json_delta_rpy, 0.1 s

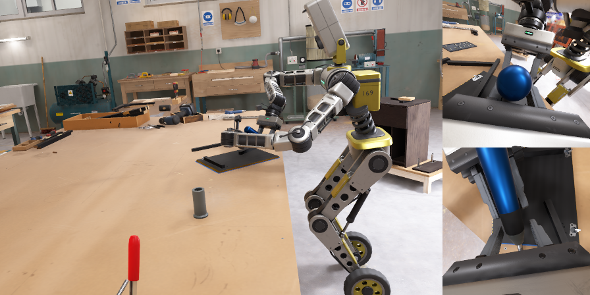R 398 111 67, 37 43 -82, 76 -65 1, 56. L 421 142 94, -50 -84 -22, -85 52 -6, 38. Base. Camera 317 1846 521, 15 -95 -26, -99 -13 -8

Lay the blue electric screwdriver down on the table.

{"right": {"position": {"x": 1.3, "y": 0.8, "z": -2.1}}, "left": {"grip": 0.26}}
